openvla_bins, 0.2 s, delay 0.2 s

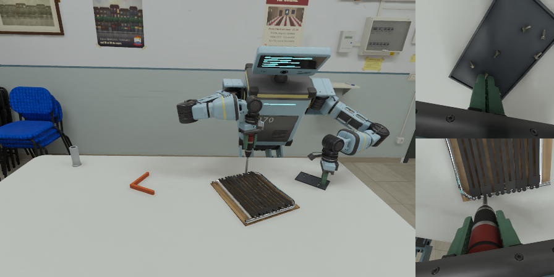R 204 35 1169, -2 92 39, -90 15 -42, 37. L 573 214 1187, -3 92 39, 30 -36 88, 2. Base. Camera 654, 2 -92 -38

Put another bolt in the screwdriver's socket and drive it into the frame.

128 128 128 128 128 128 62 128 128 128 128 128 128 8 128 128 128
